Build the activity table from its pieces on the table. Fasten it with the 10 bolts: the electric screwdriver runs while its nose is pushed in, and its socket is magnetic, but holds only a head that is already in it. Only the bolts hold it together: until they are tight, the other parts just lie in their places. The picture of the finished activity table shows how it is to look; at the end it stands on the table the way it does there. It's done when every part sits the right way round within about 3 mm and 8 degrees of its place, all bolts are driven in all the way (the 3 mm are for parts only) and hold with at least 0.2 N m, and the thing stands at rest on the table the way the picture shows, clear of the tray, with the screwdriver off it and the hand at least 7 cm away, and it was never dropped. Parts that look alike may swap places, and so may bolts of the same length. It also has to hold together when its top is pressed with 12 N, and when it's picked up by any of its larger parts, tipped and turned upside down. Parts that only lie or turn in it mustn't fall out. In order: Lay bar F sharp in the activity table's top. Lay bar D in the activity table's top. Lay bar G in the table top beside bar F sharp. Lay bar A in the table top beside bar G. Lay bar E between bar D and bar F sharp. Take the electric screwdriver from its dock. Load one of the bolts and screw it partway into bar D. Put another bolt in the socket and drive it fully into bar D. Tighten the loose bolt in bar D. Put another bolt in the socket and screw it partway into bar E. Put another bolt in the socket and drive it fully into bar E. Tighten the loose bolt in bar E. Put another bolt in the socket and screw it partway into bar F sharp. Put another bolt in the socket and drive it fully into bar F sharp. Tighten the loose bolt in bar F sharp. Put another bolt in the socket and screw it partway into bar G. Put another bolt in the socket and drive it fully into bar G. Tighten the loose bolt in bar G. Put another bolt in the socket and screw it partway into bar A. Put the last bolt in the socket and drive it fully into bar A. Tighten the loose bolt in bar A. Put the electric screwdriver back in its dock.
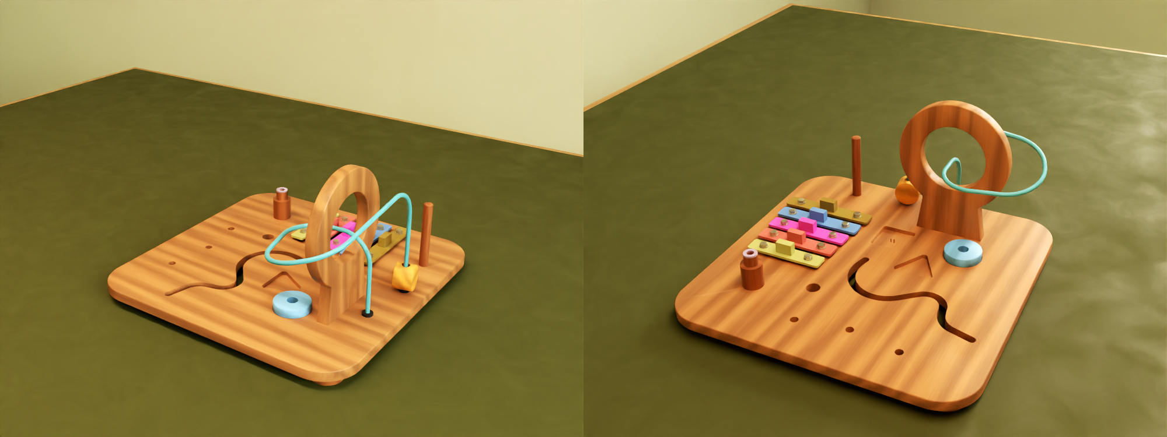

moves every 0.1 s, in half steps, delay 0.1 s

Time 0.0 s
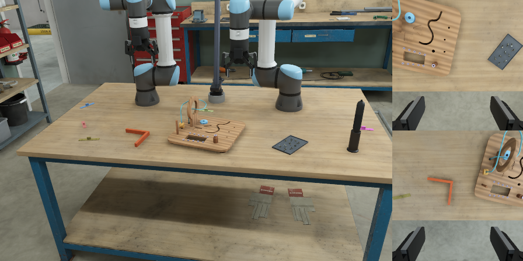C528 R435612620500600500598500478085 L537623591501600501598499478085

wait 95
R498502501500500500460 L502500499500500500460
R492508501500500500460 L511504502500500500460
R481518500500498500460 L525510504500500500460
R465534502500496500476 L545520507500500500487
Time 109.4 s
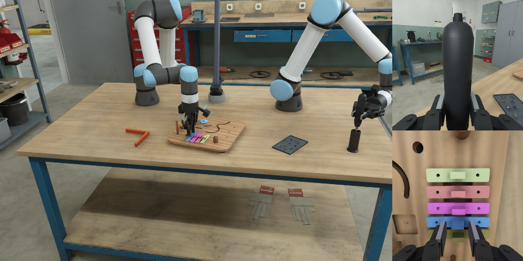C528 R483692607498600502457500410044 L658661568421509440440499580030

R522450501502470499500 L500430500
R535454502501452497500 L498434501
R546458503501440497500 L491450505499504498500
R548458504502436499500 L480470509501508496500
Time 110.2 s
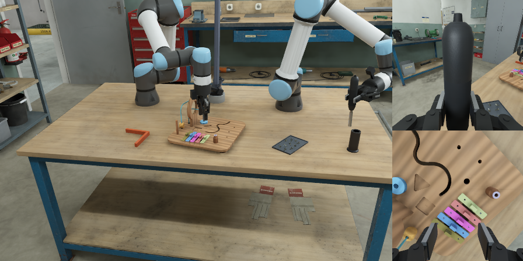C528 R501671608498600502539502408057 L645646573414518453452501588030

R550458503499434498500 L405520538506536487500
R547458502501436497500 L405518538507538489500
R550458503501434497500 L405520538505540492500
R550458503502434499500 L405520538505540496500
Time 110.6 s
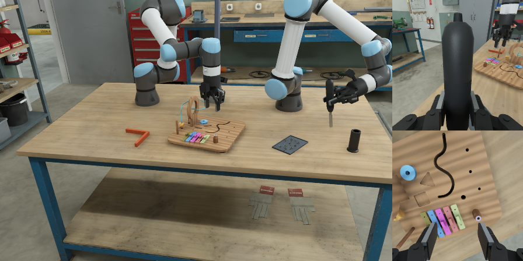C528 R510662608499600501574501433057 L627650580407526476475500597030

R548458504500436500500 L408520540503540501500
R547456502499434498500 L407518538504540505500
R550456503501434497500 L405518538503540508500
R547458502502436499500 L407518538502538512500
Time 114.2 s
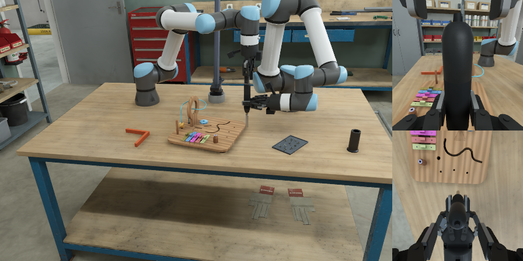C528 R551636611500600500539500592057 L548660612408509538539499592030

R500536500 L500500500
R500536500
R500536500
R500530500
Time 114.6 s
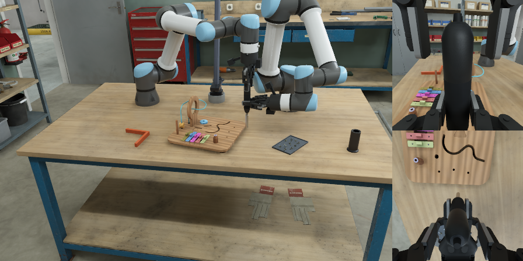C528 R550644611500600500539500592057 L548660612408509538539499592030

R500522500
R500512500
hold
hold
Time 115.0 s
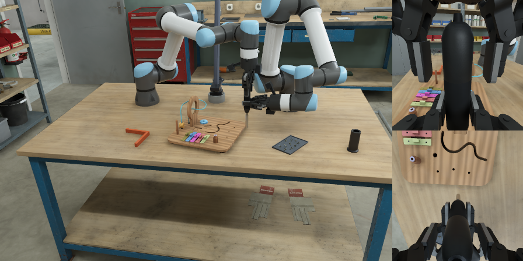C528 R550648611500600500539500592057 L548660612408509538539499592030

R500500500
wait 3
R500502500
R500504500
R500506500
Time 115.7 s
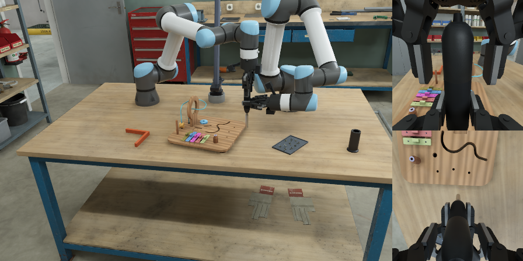C528 R550649611500600500539501592057 L548660612408509538539499592030

hold
R500504500
hold
R500504500
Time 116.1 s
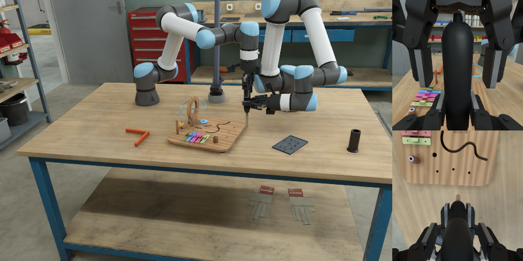C528 R550650611500600500539501592057 L548660612408509538539499592030

R500504500
R500504500
R500504500
R500506500
hold
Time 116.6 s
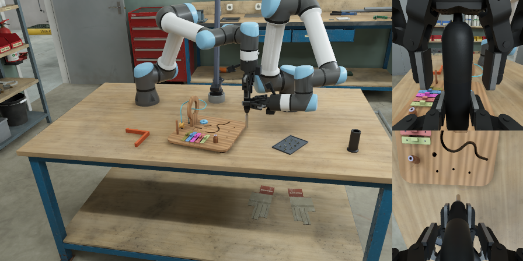C528 R550650611500600499539501592057 L548660612408508538539499592030

R500500500 L500498500
hold
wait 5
R500500500500498500460
R500500500500498500460
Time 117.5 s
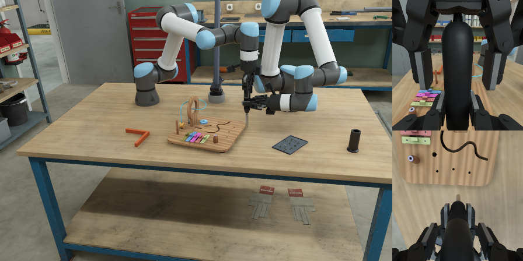C528 R550650611500600500538501592046 L548660612408509538539499592030

R500500500500500500460
R500502500500500500490 L500500500
R500502500500500500490
R500500500500500500490
hold
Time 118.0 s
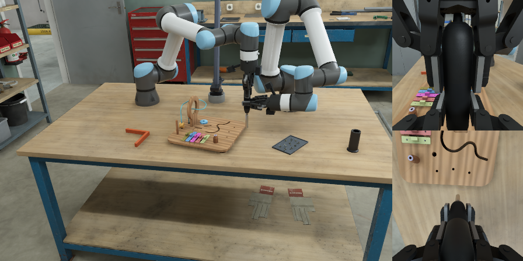C528 R550650611500600500538500592031 L548660612408509538539499592030

hold
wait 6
L500500500500500500526
hold
hold
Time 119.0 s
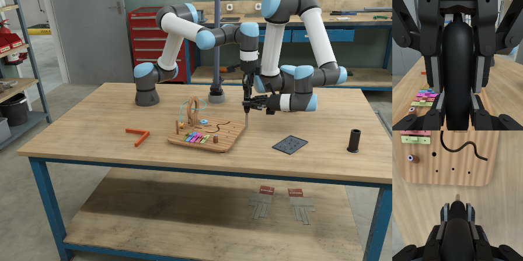C528 R550650611500600500538500592031 L548660612408509538538499592038

hold
L502500499
L509500497
L523500492
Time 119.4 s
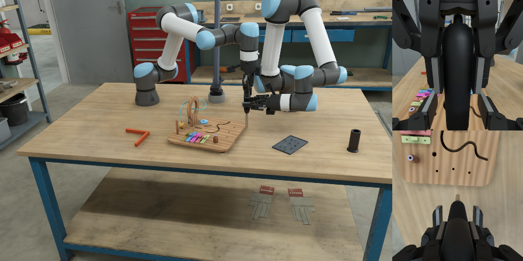C528 R550650611500600500538500592031 L548660612408509538538499592056

L541500483
L555500476499500498500
L562504471494502489500
L561510469484502480460
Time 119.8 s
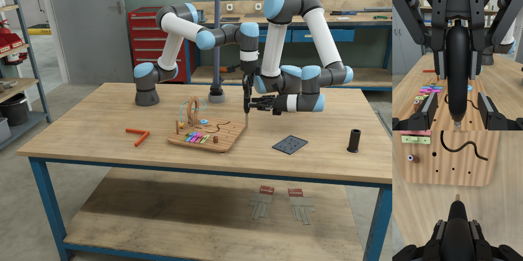C528 R550650611500600500538500592031 L556660609408509538538500592056

L558518466473504467460
L555522465464506453465
L553522464459508447500
L555522463459510445500
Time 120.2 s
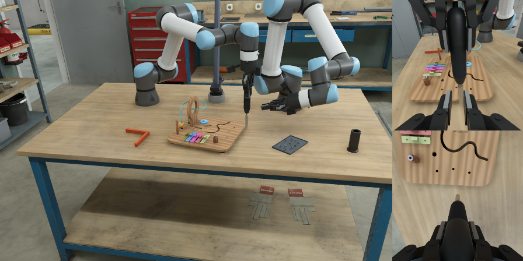C528 R550650611500600500538500592031 L569664602414536537542507591009

L554524461460510442500
L554524461460512442500
L556522461462514441500
L556520461464516441500
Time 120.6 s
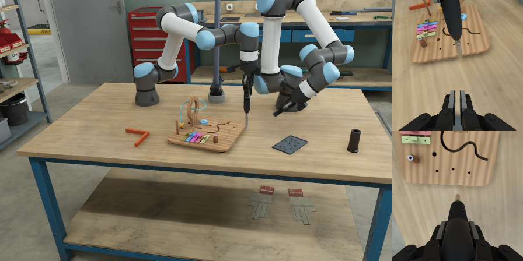C528 R550650611500600500538500592031 L581669593440575526554514583006

L556518461466516442500
L551516465470514445500
L542516470474514452500
L534512477481512460500
